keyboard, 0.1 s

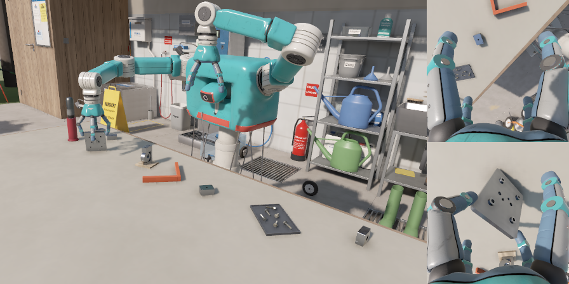R -471 379 1194, 1 100 0, 96 -1 27, 76, tips 0 -44 123, 76 0 122, 0 45 123, -75 0 122. L -18 132 981, 0 100 0, -68 0 73, 126, tips 0 73 123, 73 0 123, 0 -73 123, -73 0 123. Base. Camera 470, 2 31 95, 100 -6 0

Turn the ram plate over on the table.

R> a2 r2 w8 x15
